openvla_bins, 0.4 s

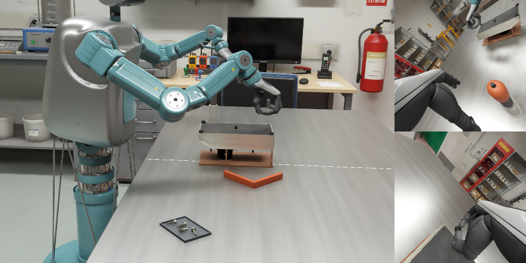R 248 -54 1777, 2 96 27, 99 -5 10, 3, tips 17 33 106, 18 58 108, 6 45 63. L 141 -227 2243, -2 96 27, -76 -19 62, 96, tips 15 12 123, 21 -106 124, 4 -106 125. Base. Camera 1323, 2 -96 -26

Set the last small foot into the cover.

131 141 143 129 120 126 0 128 128 128 128 128 128 128 128 128 128 128 128 128 128 128 255 128 128 128 128 128 128 128 128 128 128 128 128
